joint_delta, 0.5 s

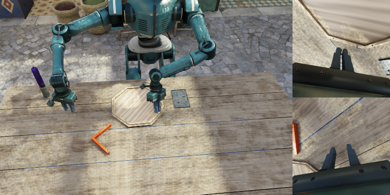R joints 82 65 -97 71 -88 76 26, 487 -493 112, 0 0 -100, -35 -94 0, 30. L joints 80 8 -106 86 -124 72 -49, 502 -15 66, 40 4 -92, -63 74 -24, 6. Torso joints 397. Base. Camera 1289 -153 1064, -66 6 -75, 9 100 0

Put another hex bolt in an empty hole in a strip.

L488316434290509572378494 B500500500
